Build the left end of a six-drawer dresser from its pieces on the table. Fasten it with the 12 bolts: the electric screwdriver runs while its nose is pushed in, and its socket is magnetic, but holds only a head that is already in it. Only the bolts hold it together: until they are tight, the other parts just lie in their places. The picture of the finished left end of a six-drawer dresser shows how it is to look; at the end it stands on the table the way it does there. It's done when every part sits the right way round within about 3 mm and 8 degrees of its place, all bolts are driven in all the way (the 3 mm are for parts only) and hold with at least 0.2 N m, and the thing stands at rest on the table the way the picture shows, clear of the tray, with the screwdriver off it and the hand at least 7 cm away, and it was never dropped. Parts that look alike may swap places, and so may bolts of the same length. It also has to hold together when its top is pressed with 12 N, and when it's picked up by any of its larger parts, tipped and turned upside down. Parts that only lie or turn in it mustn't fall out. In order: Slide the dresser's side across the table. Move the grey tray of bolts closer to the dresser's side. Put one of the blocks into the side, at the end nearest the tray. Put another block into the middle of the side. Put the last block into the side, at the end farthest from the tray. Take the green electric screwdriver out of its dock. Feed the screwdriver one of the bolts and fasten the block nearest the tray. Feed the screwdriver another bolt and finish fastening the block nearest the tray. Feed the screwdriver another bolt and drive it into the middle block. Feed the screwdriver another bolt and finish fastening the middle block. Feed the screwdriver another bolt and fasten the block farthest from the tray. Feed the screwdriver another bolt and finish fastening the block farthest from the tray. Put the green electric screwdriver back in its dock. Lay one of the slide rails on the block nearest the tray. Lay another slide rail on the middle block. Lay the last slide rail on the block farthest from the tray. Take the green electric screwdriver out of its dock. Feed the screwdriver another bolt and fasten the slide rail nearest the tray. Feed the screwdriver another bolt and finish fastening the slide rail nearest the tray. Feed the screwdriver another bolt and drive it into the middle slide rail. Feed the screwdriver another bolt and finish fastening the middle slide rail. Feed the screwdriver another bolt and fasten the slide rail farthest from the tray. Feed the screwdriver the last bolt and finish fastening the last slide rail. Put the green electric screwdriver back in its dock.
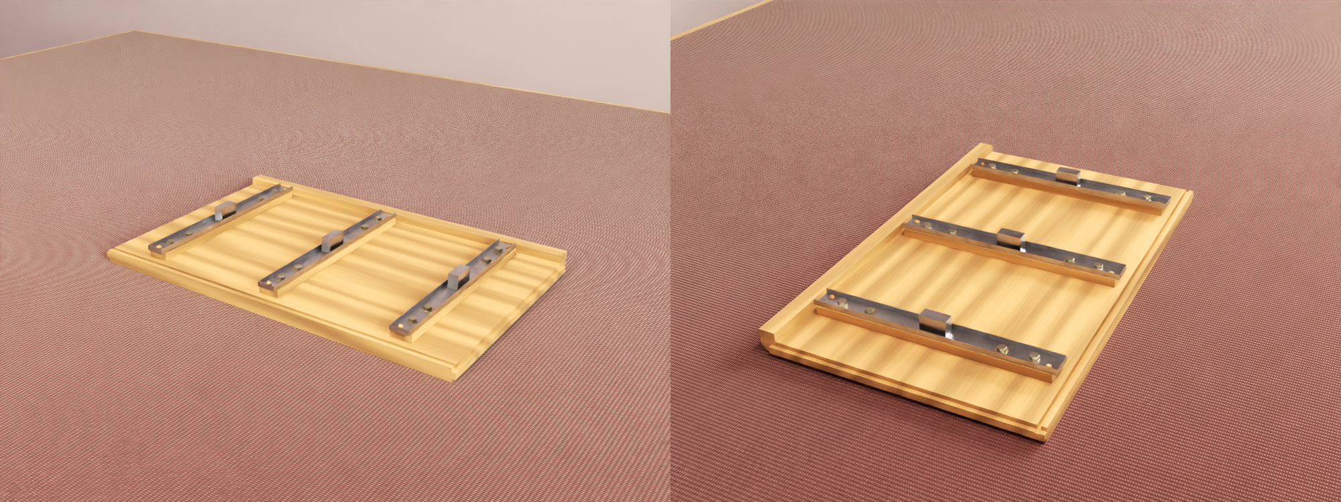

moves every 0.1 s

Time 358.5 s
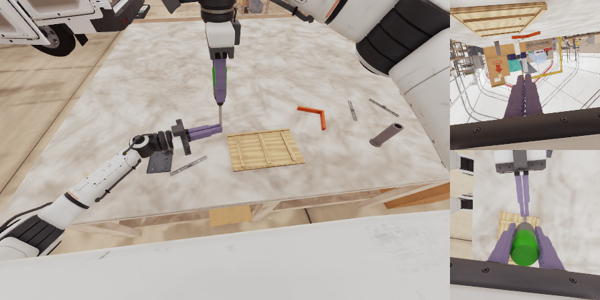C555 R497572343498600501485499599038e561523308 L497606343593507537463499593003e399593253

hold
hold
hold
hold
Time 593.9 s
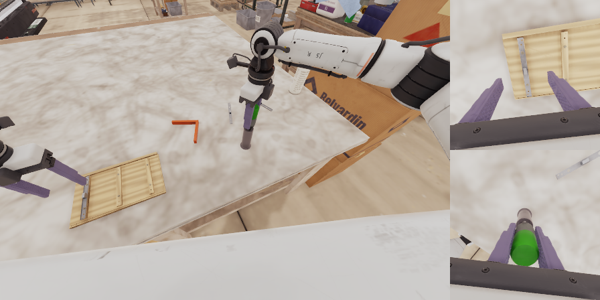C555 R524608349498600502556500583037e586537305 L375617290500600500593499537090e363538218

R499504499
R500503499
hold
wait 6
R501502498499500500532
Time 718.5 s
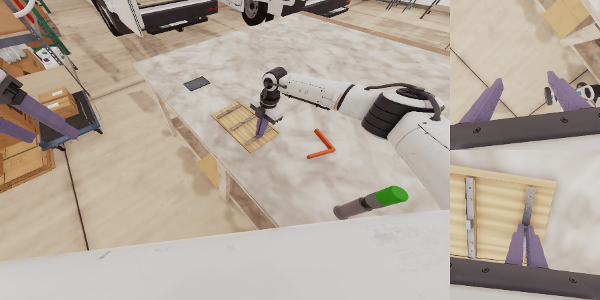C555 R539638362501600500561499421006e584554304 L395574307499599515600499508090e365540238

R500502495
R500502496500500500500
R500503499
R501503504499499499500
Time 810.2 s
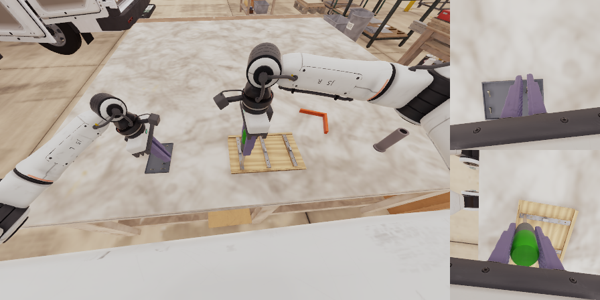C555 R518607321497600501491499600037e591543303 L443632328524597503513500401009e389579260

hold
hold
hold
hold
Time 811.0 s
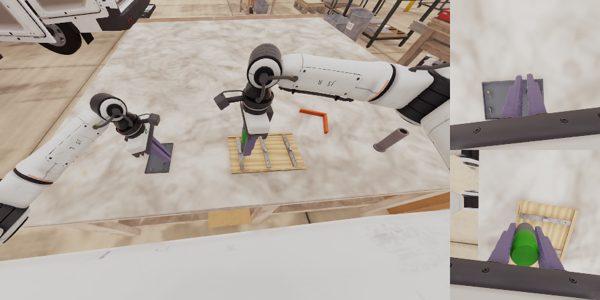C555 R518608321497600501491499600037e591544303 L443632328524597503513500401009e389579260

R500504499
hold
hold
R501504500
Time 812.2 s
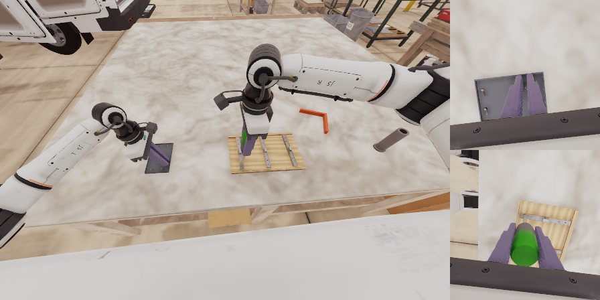C555 R518608321497600501491499600037e591544303 L439639327524597502507500400009e388580258

L500505500
L500503500
hold
hold
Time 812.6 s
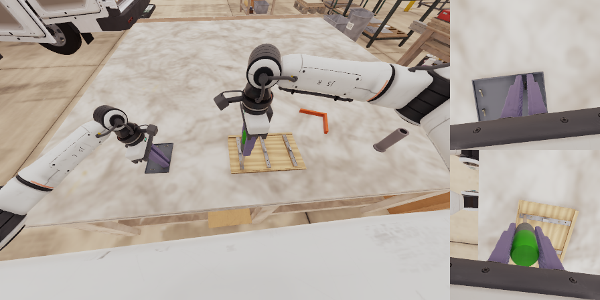C555 R518608321497600501491499600037e591544303 L439641327524597502507500400009e388581258

L500500500500500500497
hold
hold
hold
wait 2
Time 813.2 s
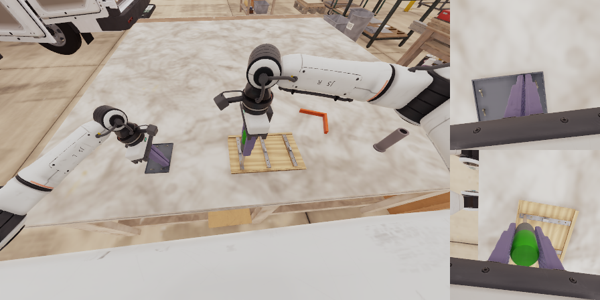C555 R518608321497600501491499600037e591544303 L439641327524597502507500400003e388581257

hold
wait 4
L498500501499500503500
L497501501499500507500
L498502500499500510500
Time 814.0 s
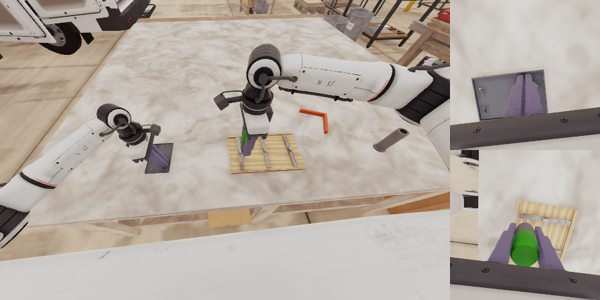C555 R518608321497600501491499600037e591544303 L438641327517598501507499400003e389580259

R501505499 L499502499499500513500
L499502500499500512500
L499502501499500509500
L499502501499500505500
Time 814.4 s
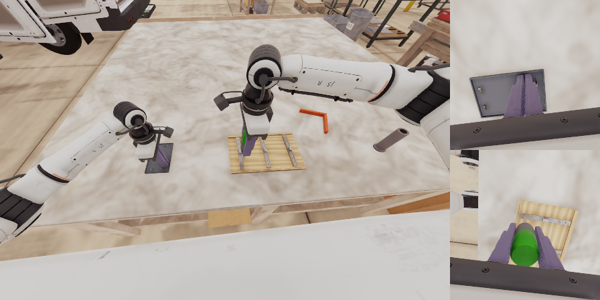C555 R518608321497600501491498600037e591544303 L438642327502600499507499400003e393580264

L500501500500500503500
R501505500
hold
L500501500500500500495
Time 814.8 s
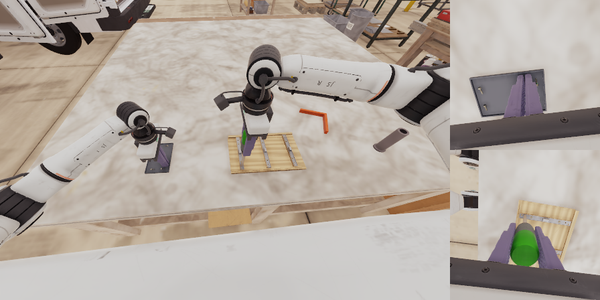C555 R518608321497600501491499600037e591544303 L438642327500600500507500400003e394580265

hold
hold
hold
hold
hold
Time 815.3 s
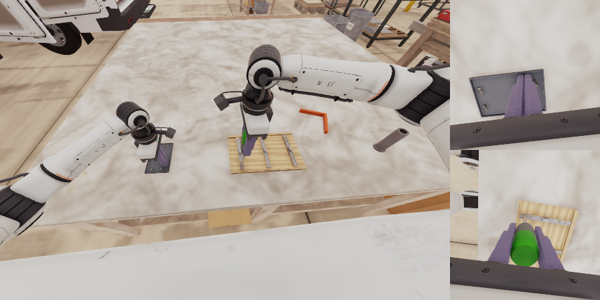C555 R518608321497600501491499600037e591544303 L438642327500600500507500400002e394580265

hold
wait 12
R501503500
R501498500
R500495499
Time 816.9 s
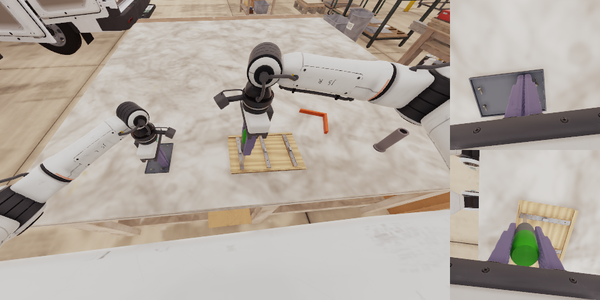C555 R518607321497600501491499600037e591543303 L438642327500600499507499400002e394580265

R500497499
R500497500 L500501501500500500500
hold
hold
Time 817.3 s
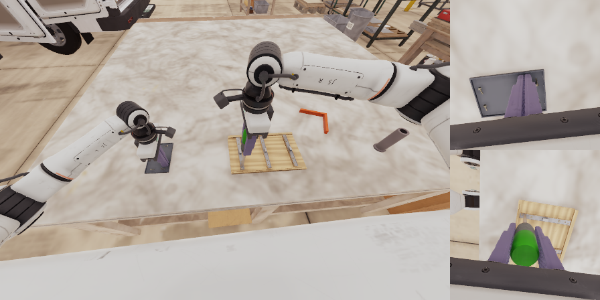C555 R518607321498600501491499600037e591543303 L438642327500600499507499400002e394580265

hold
hold
hold
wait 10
R500499503497500499500
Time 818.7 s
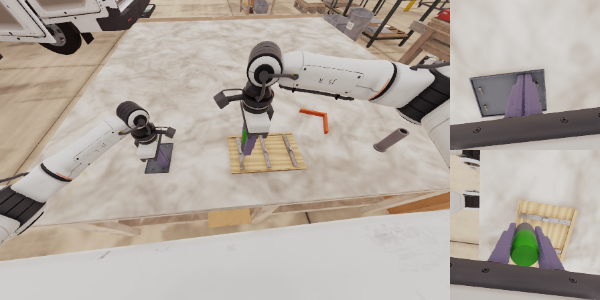C555 R518607321498600501491499600037e591543303 L438642327500600499507499400002e394580265

R499499511491500499500
R499500517486500499500
R499502519484500499500
R499503519484500498500 L500500500
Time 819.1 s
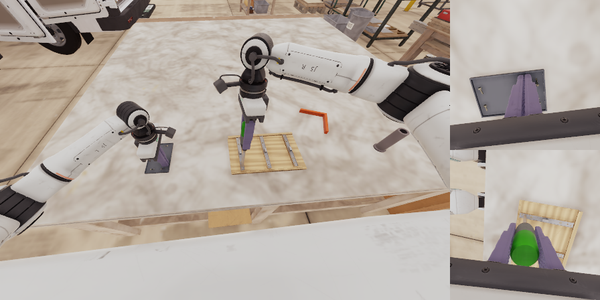C555 R518608327499598479491520598037e583544305 L438642327500600499507499400002e394580265

R499503519484500498500 L500497500
R499501515488500499500 L502493500500502499500
R500496509495500500500 L505488499500505497500
R499488505 L510485498500510495500
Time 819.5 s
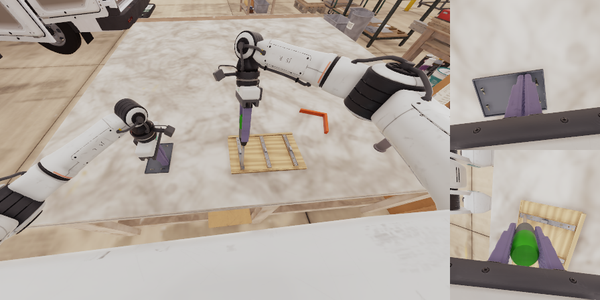C555 R517608333500592461491539592037e571545308 L439639327502600499504499400002e394579265

R496478505503500500500e497480502 L518484498501518492500
R489471506506500499500 L526485498502525489500e500499501
R481466507510500500500e495475501 L533488497503531485500
R476463507512500501500 L538490496505535483500
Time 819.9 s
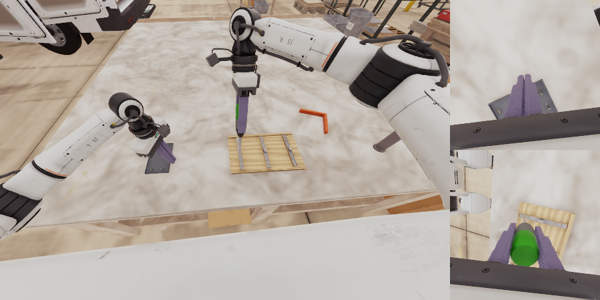C555 R513597336500595470491530595037e569537309 L450633326518598498467504406002e393579265

R472459506514500501500 L539489496508536482500
R471461505515500501500 L539490496511535481500
R473462506514500501500 L538490498515535480500
R477468505512500501500 L537490499518534479500e502513493
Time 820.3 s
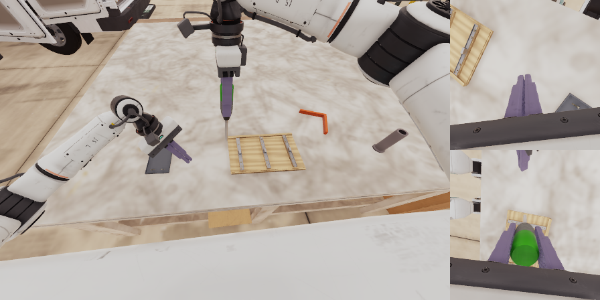C555 R500580339499600492491508599037e564526308 L468628324544590497428533439002e394581264

R484477503508500501500 L536489500521533479500
R491486502505500501500 L534488502525531479500
R496493501 L530487503528528479500
L526486505530525480500
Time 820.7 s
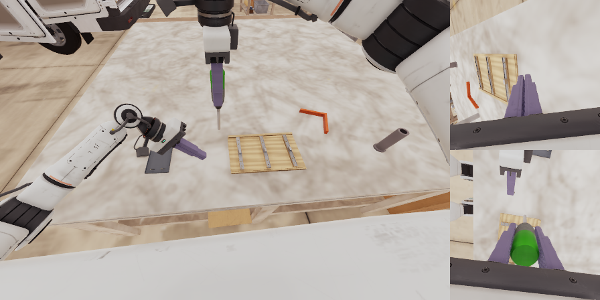C555 R495573340498600501491499600037e562521308 L483622324569572500428569495002e396586260

R500499500 L523485507532521482500
L520485508535518483500
L516485509537515484500
L511487511537511486500
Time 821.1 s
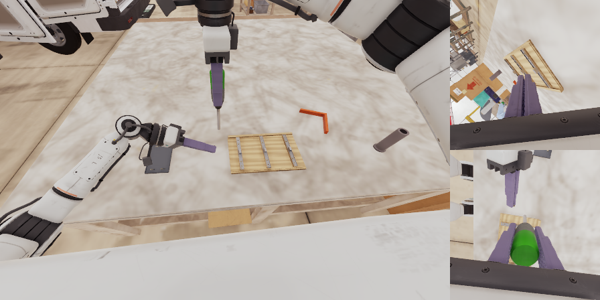C555 R495573340498600501491499600037e562521308 L492615327587548509454572552002e399593254

L506491513538507488500e514520481
L503494514539504490500
L499499515539501492500
L496502515537498494500
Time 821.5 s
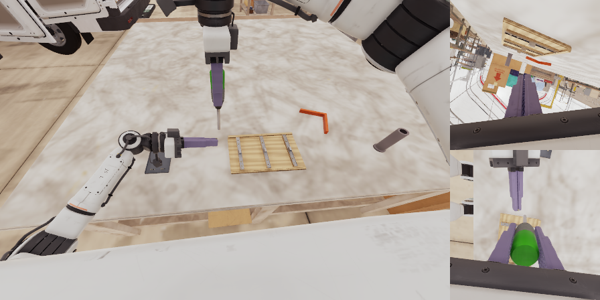C555 R495573340498600501491499600037e562521308 L493612332594524524468536588002e406601246

L496503514532496496500
L498502512525495498500
L502501509517496500500
L504499506510498500500
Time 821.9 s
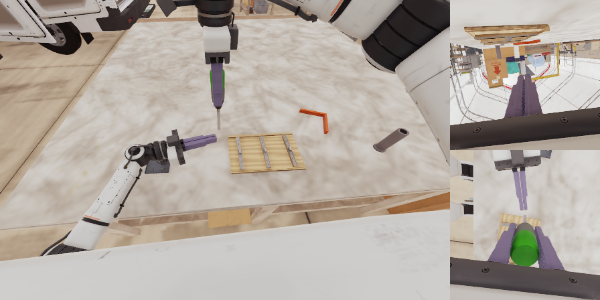C555 R496573340498600501491499600037e562521308 L492614338593508536464502593002e414607241

L504498503
L503497501
hold
hold
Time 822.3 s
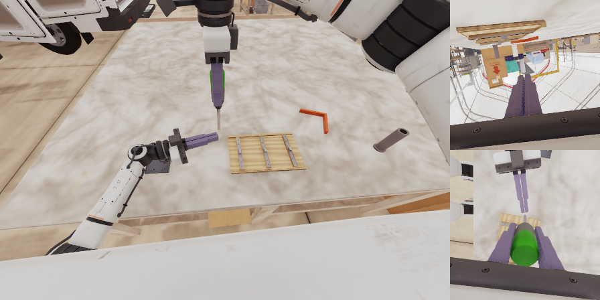C555 R496573340498600501491499600037e562521308 L494613339593506537463499593002e415607242

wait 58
L500500500500500500509
L501498500
L502495500
L504492501
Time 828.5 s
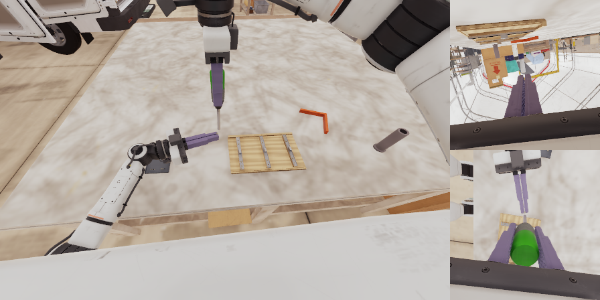C555 R496573340498600501491499600037e562521308 L494612339593507537463499593002e415607242

L505490501
L505491500
L502493500
L501494500
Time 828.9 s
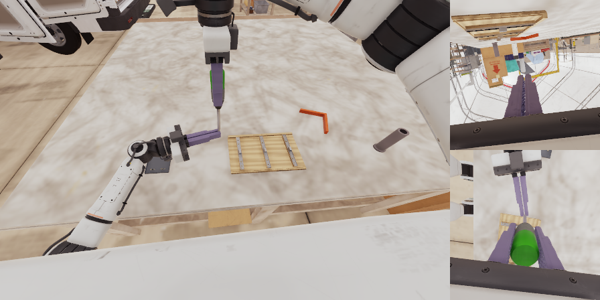C555 R495573340498600501491499600037e562521308 L496608339593507537463499593002e414606243

L500495500
L500495500
L500494500
L500493500
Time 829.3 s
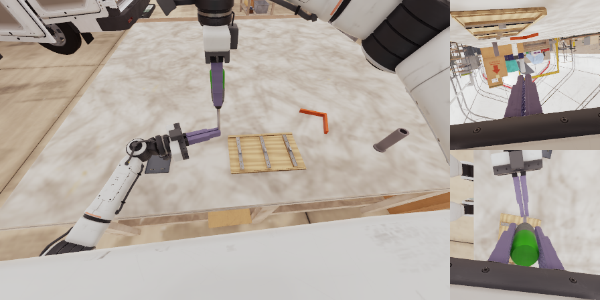C555 R495572340498600500491500600037e562521308 L496606339593507537463499593002e413606243

L500492500
L500492500
L500493500501500499509
hold
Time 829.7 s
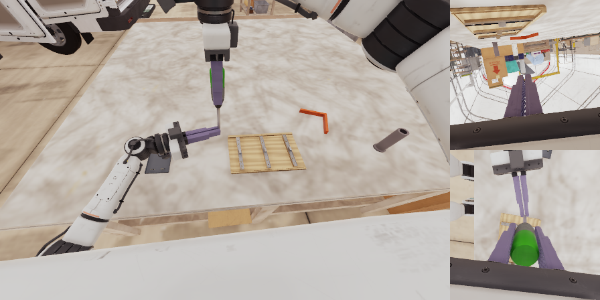C555 R495572340498600500491500600037e561521308 L496605339593508537463499593003e412605243

hold
hold
R500505500
R500504500
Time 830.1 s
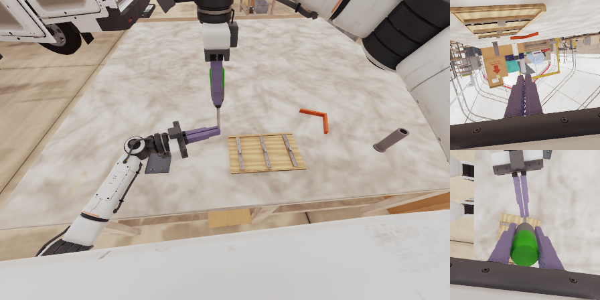C555 R495572340497600501491499600037e562521308 L496605339593508537463499593003e412605244

R501503500
R500499500500500500500 L500500500500500500500
hold
hold
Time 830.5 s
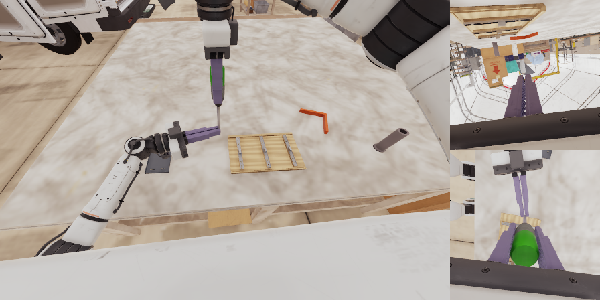C555 R495571340498600500491500600037e561520308 L496605339593508537463499593003e412605244

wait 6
L500498500
hold
hold
hold
hold
L500500500
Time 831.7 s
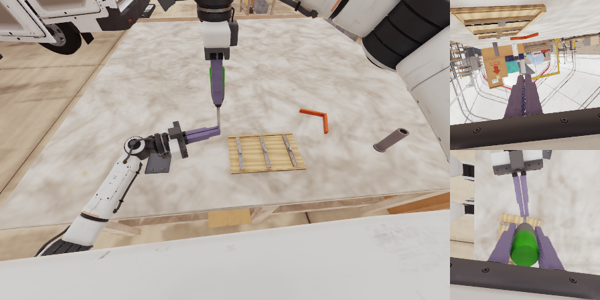C555 R495571340498600500491500600037e561521308 L496605339593508537463499593003e412605244

L500503500
L500504500
hold
L500502499500500500514
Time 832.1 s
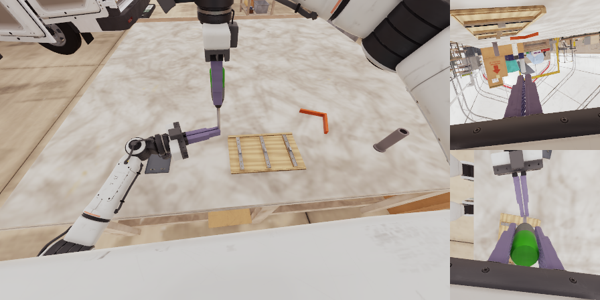C555 R495572340498600500491499600037e561521308 L496606339593508537463498593003e413606243

L500502499500500500507
hold
L500501500
L500501500500500501497
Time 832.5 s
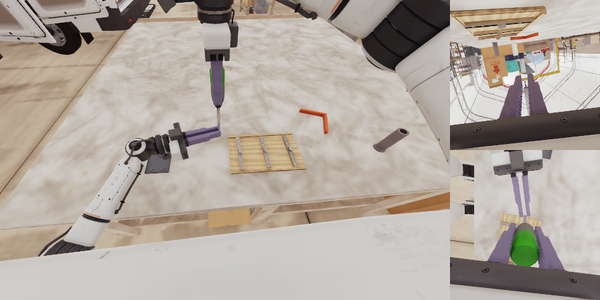C555 R495572340498600500491500600037e561521308 L496606339593507537463499593009e413606243

L500504500
L500507500500500500500
L500511499
L500511499
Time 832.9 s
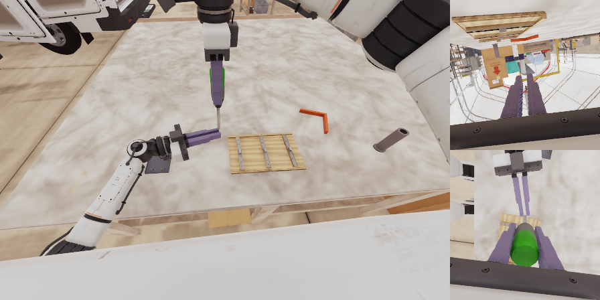C555 R495572340498600500491500600037e561521308 L496609339593508537463498593009e414606243

L500508500500500500503
L500505501
hold
hold
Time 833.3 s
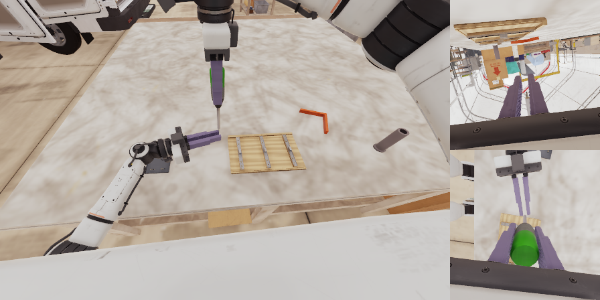C555 R495572340498600500491500600037e561521308 L496612339593508537463498593012e415606243

L500500499500500500497
hold
hold
hold
hold
hold
hold
hold
hold
hold
hold
hold
hold
hold
hold
hold
hold
hold
L500500500
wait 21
R501500500 L499500500
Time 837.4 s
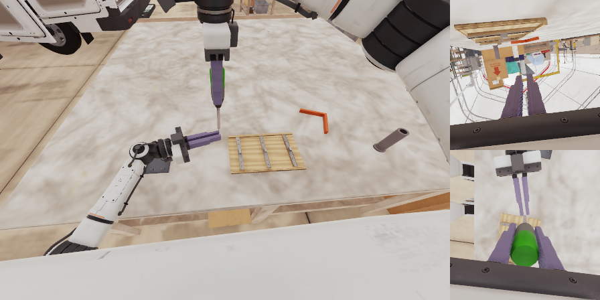C555 R495572340498600500491500600037e561521308 L496612339593508537463499593009e415606243

R504502501 L496500499
R507506504 L490501498499500502505
R511511507 L482503497498501507500
R515516509 L474507499497502513500
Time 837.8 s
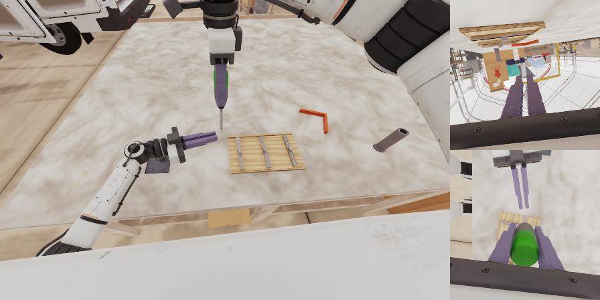C555 R498575342497600500491500600037e564523308 L491612338592513536464498593009e410605242

R519520512 L466513502495503521500
R521522514 L459517504493504528500
R521523515 L452519507492505533500
R520523515 L447520508491505536500
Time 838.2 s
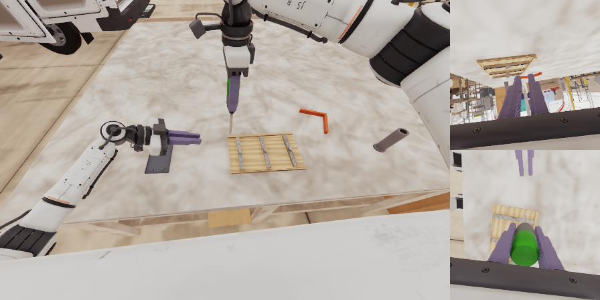C555 R507585348497600500491500600037e571528308 L473620340581552528471494596014e396592252

R519522515 L444520510490505537500e490464537
R517520513 L443518510490505537500
R513517510 L443517508491505537500
R509513506 L444516506491505536500
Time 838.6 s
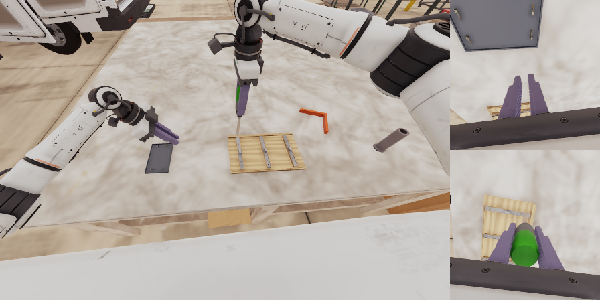C555 R515595353497600500491500600037e574533308 L448628344541590513482494598014e394576267

R505508503 L451513505492504532500
R502505501 L462509505494503526500
R500503500 L475506504496503517500
R500501501 L486503502497502510500
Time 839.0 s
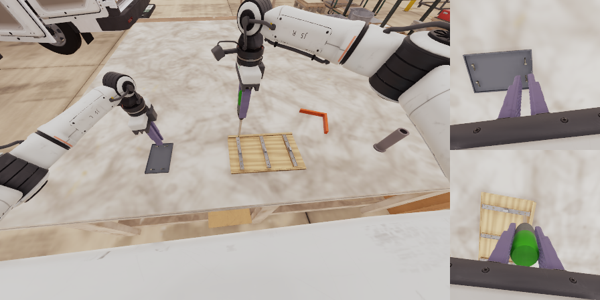C555 R516598354497600500491500600037e575535308 L430632347504600502488498599014e399569277

hold
hold
L501501499
hold
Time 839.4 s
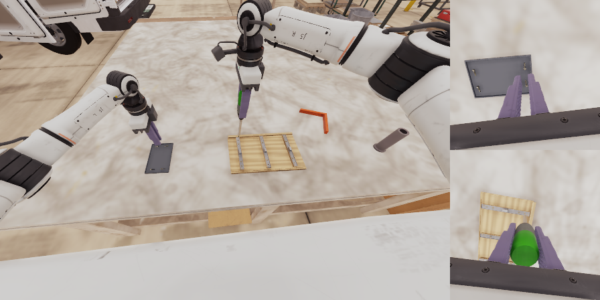C555 R516598355497600500491500600037e575535308 L429633347500600501489499599014e400568278

hold
hold
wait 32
R500501499
R500505499500501500500
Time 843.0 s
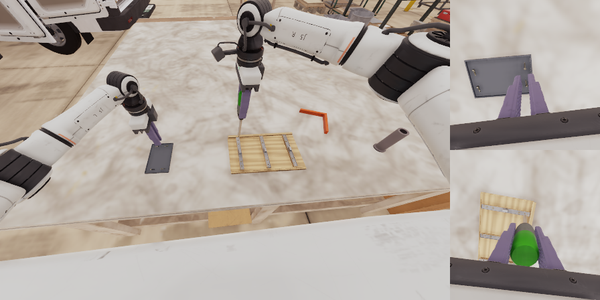C555 R516599354497600500491500600037e575535308 L429633347500600501489499599014e400568278

R499508500
R499510500
R499509499
R500506499
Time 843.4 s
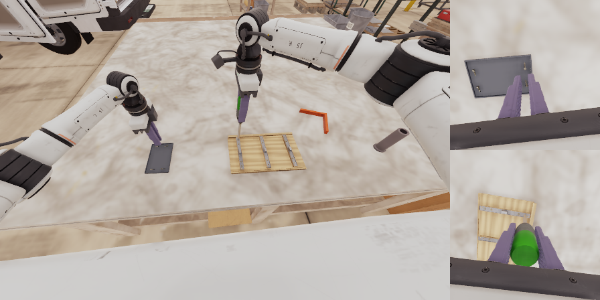C555 R516603354497600500492500600037e575537308 L429633347500600501489499599014e400568278

R500504499
R500503500
R500501500
R500500500
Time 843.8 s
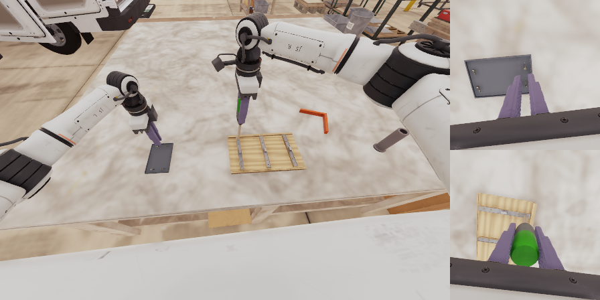C555 R516605354497600500492500600037e575538308 L429633347500600501489499599014e400568278

R500500500
hold
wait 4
R500500499
R501502499
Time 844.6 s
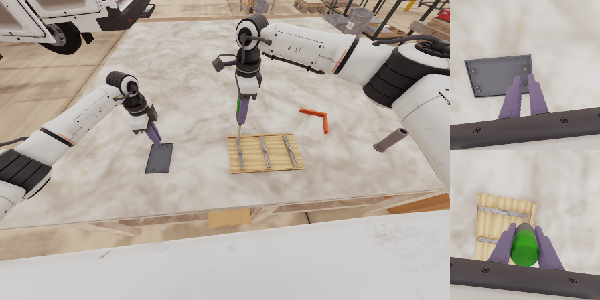C555 R516605354497600500492500600037e575538308 L429633347500600501489499599014e400568278

R501505499
R500505499
R500506499500500500500
hold
